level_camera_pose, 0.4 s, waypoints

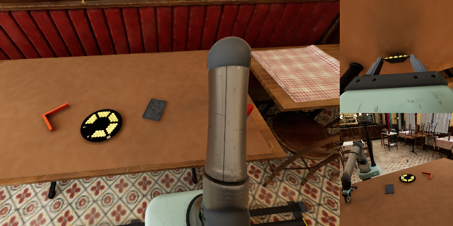R 326 614 580, 18 98 -5, 29 0 96, 77. Base. Camera 652, 0 77 64, 100 0 0
R581654395518598495529500596077 B500500500

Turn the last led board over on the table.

R581652395490599503529500596074
